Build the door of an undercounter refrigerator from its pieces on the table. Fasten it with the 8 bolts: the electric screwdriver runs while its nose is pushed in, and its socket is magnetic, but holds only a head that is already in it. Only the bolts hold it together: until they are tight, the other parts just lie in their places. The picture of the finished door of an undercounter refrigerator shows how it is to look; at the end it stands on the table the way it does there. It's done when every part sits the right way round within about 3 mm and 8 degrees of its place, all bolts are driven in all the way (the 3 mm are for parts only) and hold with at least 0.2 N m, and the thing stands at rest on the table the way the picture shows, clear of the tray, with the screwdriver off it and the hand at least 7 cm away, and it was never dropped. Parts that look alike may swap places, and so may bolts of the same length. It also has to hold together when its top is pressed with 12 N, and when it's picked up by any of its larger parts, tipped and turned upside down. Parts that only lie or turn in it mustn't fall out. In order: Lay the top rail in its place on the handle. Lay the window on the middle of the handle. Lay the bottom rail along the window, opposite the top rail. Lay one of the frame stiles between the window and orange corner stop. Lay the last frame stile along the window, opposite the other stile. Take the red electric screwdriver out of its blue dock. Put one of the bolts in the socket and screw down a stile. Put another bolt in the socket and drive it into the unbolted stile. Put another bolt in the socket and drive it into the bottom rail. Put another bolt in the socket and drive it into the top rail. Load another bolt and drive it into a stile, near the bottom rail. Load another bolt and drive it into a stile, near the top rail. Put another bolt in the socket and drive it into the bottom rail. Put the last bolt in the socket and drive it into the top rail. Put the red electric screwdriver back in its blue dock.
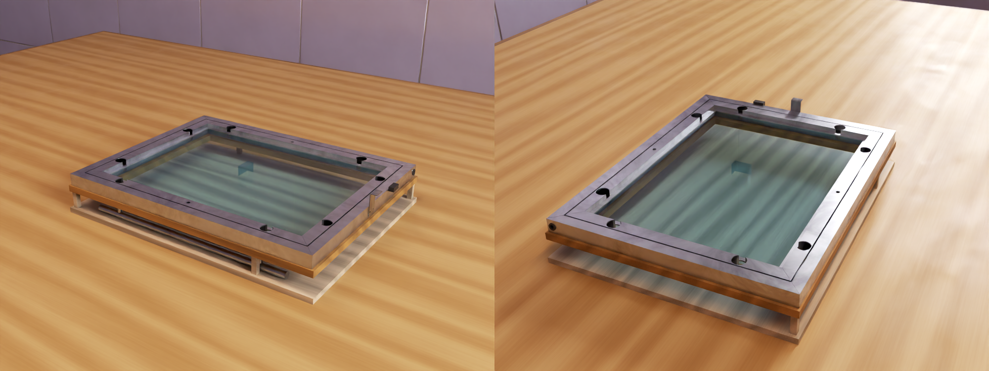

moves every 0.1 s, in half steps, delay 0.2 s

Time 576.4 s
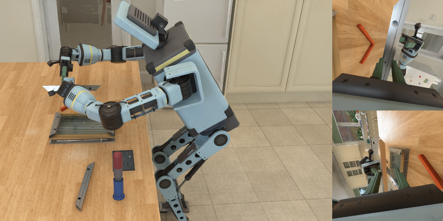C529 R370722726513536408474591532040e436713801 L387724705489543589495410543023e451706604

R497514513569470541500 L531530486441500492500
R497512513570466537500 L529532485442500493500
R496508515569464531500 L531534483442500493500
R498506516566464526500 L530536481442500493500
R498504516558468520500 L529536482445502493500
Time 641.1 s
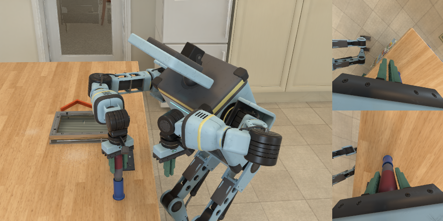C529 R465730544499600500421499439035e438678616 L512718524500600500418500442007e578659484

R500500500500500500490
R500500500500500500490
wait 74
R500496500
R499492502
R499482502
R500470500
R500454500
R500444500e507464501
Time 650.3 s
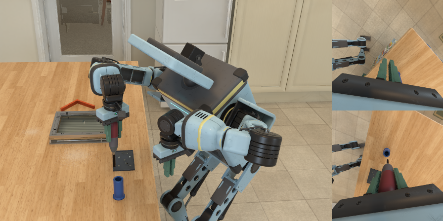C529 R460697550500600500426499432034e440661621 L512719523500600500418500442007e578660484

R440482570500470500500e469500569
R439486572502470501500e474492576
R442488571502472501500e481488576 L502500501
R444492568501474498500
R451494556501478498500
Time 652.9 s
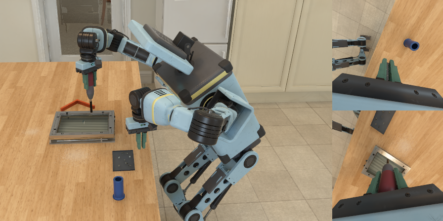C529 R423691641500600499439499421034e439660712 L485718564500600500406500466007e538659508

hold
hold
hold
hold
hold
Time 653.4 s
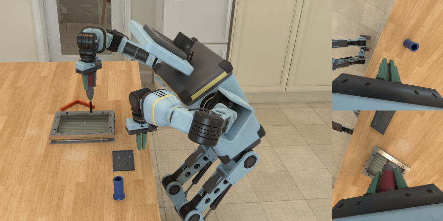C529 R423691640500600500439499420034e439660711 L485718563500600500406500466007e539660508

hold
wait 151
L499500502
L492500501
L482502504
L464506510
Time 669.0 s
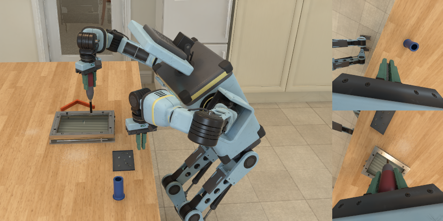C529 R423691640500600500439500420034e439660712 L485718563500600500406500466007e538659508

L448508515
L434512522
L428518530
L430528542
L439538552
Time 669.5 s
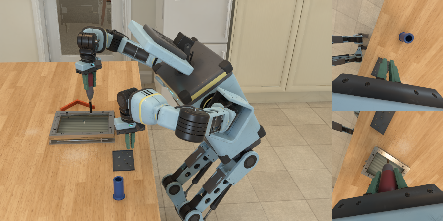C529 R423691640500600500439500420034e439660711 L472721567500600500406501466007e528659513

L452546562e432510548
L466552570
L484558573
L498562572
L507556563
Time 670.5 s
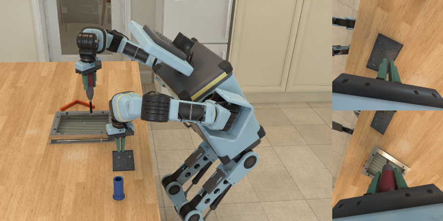C529 R423691640500600500439500420034e439660711 L461748600500600500406500467007e498660540

L506532518e491480554
L505522506
L502512501502500501500e497498510
hold
hold
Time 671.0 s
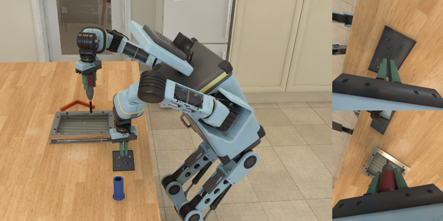C529 R423691640500600500439500420034e439660711 L463757606500600500406500466007e495649559

hold
hold
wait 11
L500504500
L500508500
L500510500500502500500
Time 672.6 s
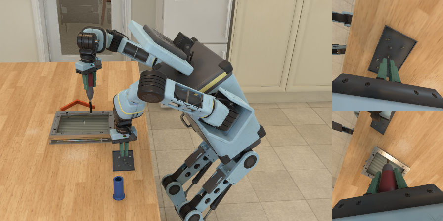C529 R423691640500600500439500420034e439660711 L463757606500600501406500466007e495649559

L500510500
L500512500
L502512501
L502512501500502500500
L500512500
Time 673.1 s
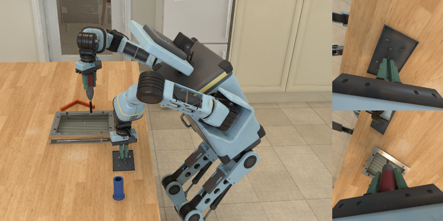C529 R423691640500600500439500420034e439660711 L463760605500600500405500467007e493651560

L500512500
L500510500e496500512
L500508500
L500500500
hold
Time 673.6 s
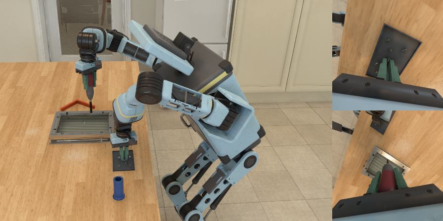C529 R423691640500600500439499420034e439660711 L463763606500600500405500468007e492652562

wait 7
L500502500
L500504500500500500497
hold
hold
hold
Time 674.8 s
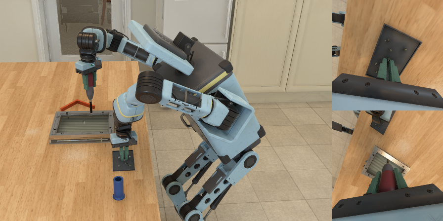C529 R423691640500600500439499420034e439659712 L463763606500600500405500468006e492652562

hold
L500504500500500500497
hold
hold
L500504500500500500504
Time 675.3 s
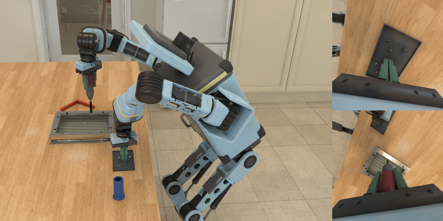C529 R423691640500600500439500420034e439659712 L463763606500600500405500468001e492652562

hold
hold
hold
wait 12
R500500497496500499500 L500500500
R502502494491500495500 L500496500
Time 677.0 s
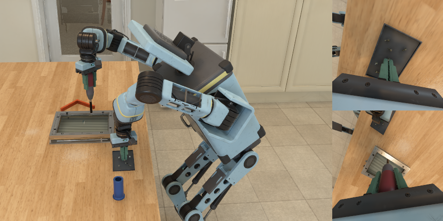C529 R423691640500600500439500420034e439659712 L463763606500600500405500468002e492652562

R506510489483500492500 L499486502
R508518483476500489500 L499474502500502500500
R508526483471500488500 L496468502502510501500
R509530485471500488500 L492466504505520504500
R508532483476500489500 L487464507509534507500
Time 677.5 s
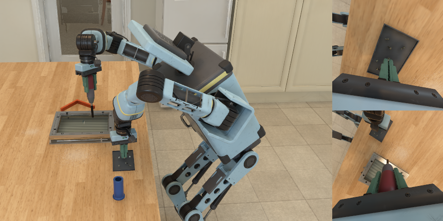C529 R425695637506599485439492421034e439664715 L463759606500600500405500470002e493650561

R507532485482500494500 L482466506513548510500
R505526486490500497500 L478474508515562514500e511530437
R502518491 L473480512516574518500e508552428
R502512494 L469484514517580524500
R502506497 L468486515516580528500
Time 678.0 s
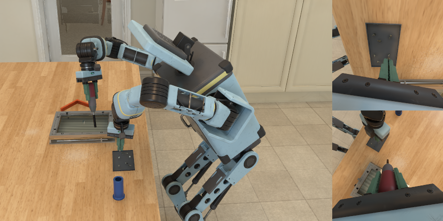C529 R426703633513594468438482423034e438673722 L458751608493599513401492513002e497651550

R503502500 L468486515514580531500
L468488515513580535500
L469488514513580538500
R500498500498500499500 L469488514511578541500
L469486514507576546500
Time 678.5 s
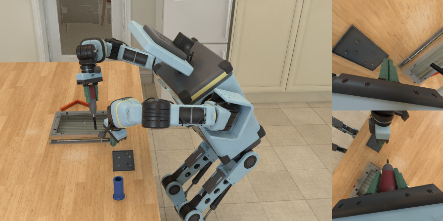C529 R427705632513594469438483423034e438674721 L450747612484592535442463573002e499665536

L469486517506574551500e507544478
Re502492501 L468488515507570553500
R500496500 L470490512505568555500
L470490512502566560500
L472494514502564562500
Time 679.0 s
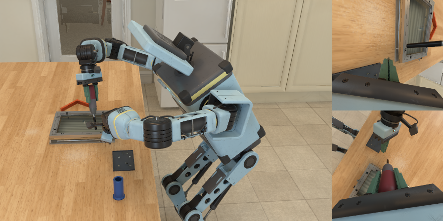C529 R427704632513594468438482423034e438674722 L441743616476580555521449583002e501678529

L472494514502560562500
L473496512501554561500
L476494512498544554500
L481496511498534544500
L488496509500524533500
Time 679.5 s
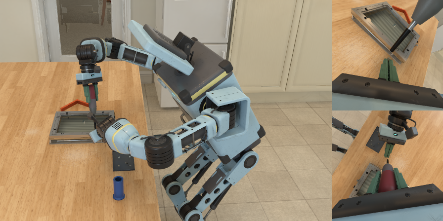C529 R427705632513594468438482423034e438673722 L434742620470564571583480553002e503695526

L493498502501516521500
R500498500 L497498500500508510500
hold
hold
hold
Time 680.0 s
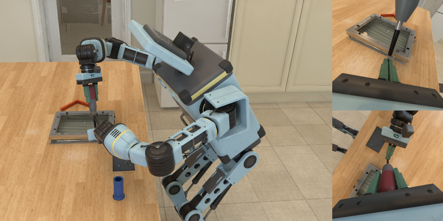C529 R427705632513594468438482423034e438673722 L431741621469558576593499538002e504703526

L500500500
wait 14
R500500500
R502504501
R503508500
R503508500
R501506498
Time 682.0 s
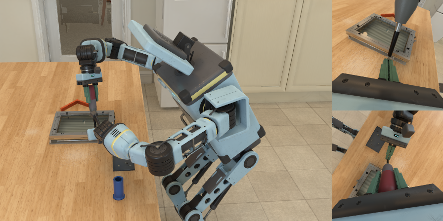C529 R427705632513594468438482423034e438674722 L431741621469558576593499538002e504703526

R501504498
R501502498502510497500
R501500498506530489500
R500498500507546485500
R500498500506552482500
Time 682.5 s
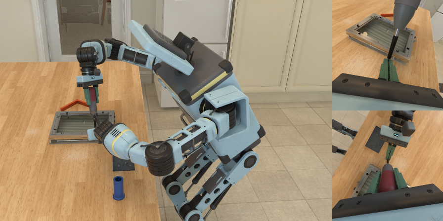C529 R427707632513594468433485427034e438675722 L431741621469558576593499538002e504703526

R500498500506552482500
R498500499508550483500
R498500499508550483500e503488500
R500500500508552483500
R500500500508552483500
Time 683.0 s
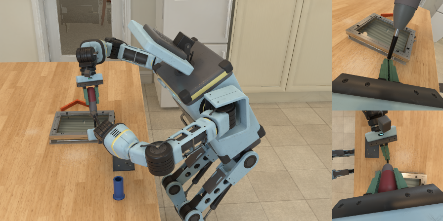C529 R427707631513594468406502466034e438673722 L431741621470558576593499538002e504703526

R500498500506552482500 L500496500
R498500499508552481500
R498500499509550482500e503488500
R499500502508550483500
R499498502508552483500
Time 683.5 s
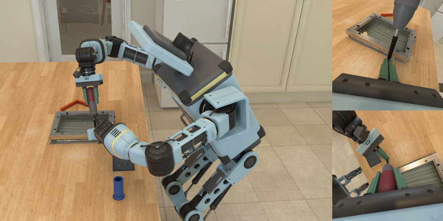C529 R426707631514594469403519516034e438671722 L431741621470558576593499538002e503703526

R499498502508552483500
R499498502508552483500
R499498502507542485500
R499498502503520492500
hold
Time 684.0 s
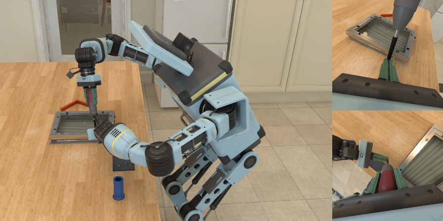C529 R426708632514594469426531559034e439669722 L431741621469558576593499538002e503704526

hold
hold
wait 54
L501500498500500500515
L500502500500500500508
R500498500500502500500
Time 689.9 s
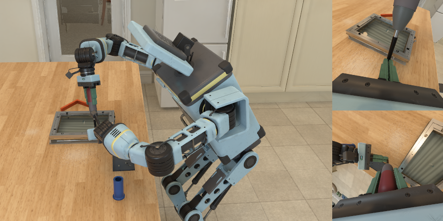C529 R426708632514594469429532563034e439669722 L431741621469558576593499538004e503704526

R500496500
R502494501
R500488503
R498482506
R498478516e507486511 L503500500500498497500
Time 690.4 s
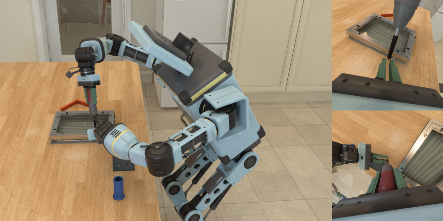C529 R426707632514594469430531564034e439668722 L431741621469558576592499538009e504704526

R498478529503500502500 L504500498499494492500
R497480546506500502500 L508500496499486482500
R498486562508500503500 L512502497498478470500e494458498
R500494578512500504500 L516504495496468459500
R502504592515500507500 L522506494496458449500
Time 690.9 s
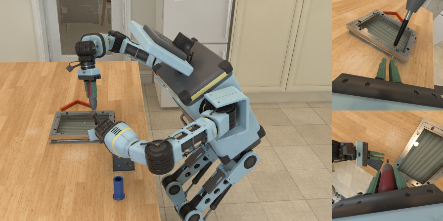C529 R425702640512595472429529565034e441666726 L432741620470561573589490545009e503701526

R502510598515500507500 L526508490496448444500
R504512602515500507500e534508564 L530510488495442441500
R503514604517500508500 L531510489493438441500
R503514604517500508500 L530510491491436443500
R502520598516500505500 L529512489491432447500
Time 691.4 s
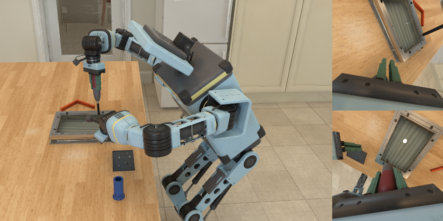C529 R426704665506599484428515568034e449668742 L439743618475578557546457578009e501685528

R500522588515500504500 L530512488490430451500e487442533
R501526574512500504500 L531512489487428455500
R501528557509500505500 L529514489485426458500
R502528537508500503500 L529514489483424464500
R501524518 L530514488482422468500
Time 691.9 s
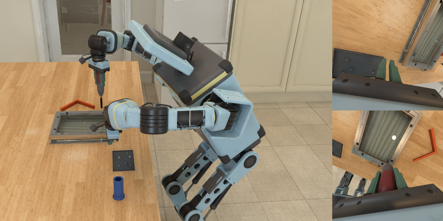C529 R426711689500600497427502569034e459674757 L447747615484592535469462587009e497669536

R501518508 L530514488482424471500
R500512503 L530516488481424475500e488464551
R500506500 L526520490482432481500
L522524492484444485500
L518526494486456489500
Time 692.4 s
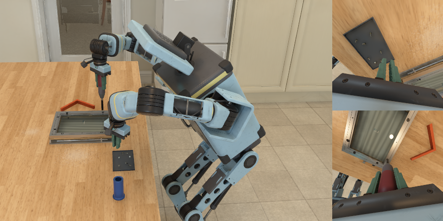C529 R426717693499600500427500569034e462678760 L455751612494599510412490546009e494659548

L511522496491470493500
L505518496495484496500
L501514498498494499500
L500510500
hold
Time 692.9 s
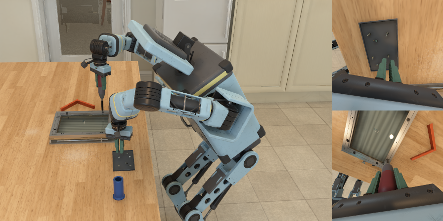C529 R426717693499600500427500569034e462678760 L458757610500600500402500518009e491658556

hold
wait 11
R500500500
R502502501
R502504501
R502504501
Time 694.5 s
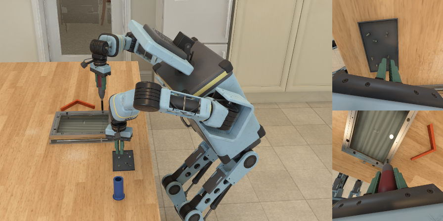C529 R426717693499600500427500569034e462678760 L458758610500600500402500518009e491658557

R500506500
R500506500
R500506500
R501504498
R501504498
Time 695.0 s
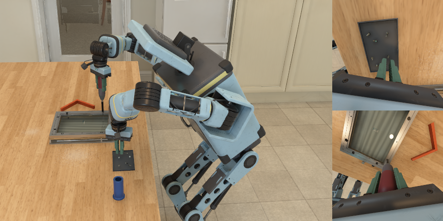C529 R426719693499600500427500569034e462679761 L458758610500600500402500518009e491658557

R501504498
R500504500
R502502501
R502502501
R503504500
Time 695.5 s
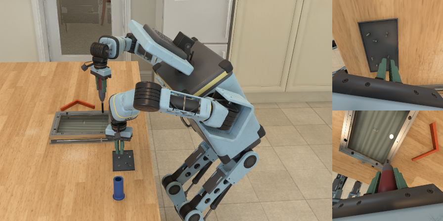C529 R426721693499600500427500569034e462679761 L458758610500600500402500518009e491658557

R501506498
R500506500
R500504500
R500498500
hold
hold
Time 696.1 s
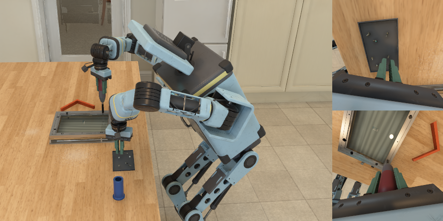C529 R427722693499600500427499569034e462680761 L458758610500600500402500518009e491658557

hold
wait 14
R501502498 L500504500500496500500
R501506498 L500508500500494500500
R500508500 L500514500500492500500
R499510502 L499518502500492500500
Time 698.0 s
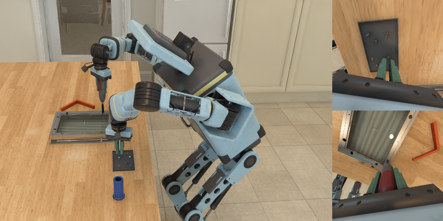C529 R427722693499600500428499569034e462680761 L458758610500600500401500517009e491658557

R499510502 L499518502
R500510500 L500514500
L500510500
R500510500 L500506500
hold
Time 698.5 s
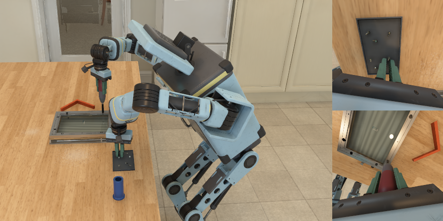C529 R427723693499600500427499569034e462680761 L458762610500600500401500512009e489661558

L498502499500500500497
R497510500
L500502500500500500497
R500510500
hold
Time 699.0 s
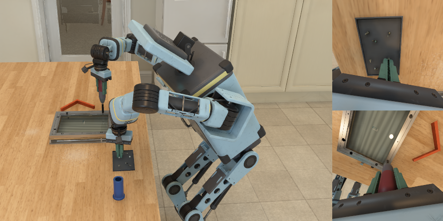C529 R427723693499600500427499569034e462680761 L458763611500600500401500512003e489661558

hold
hold
L500502500500500500504
hold
hold
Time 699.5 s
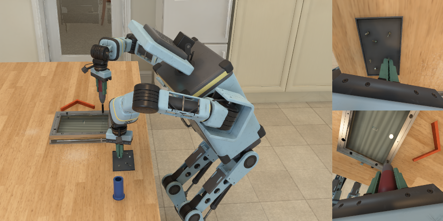C529 R427724693499600500427499569034e462680761 L458763610500600500401500512001e489661558

hold
R500510500
hold
hold
hold
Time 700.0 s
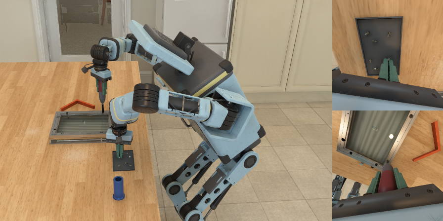C529 R427724693499600500427499569034e462680761 L458763610500600500401500512002e489661558

hold
hold
hold
hold
hold
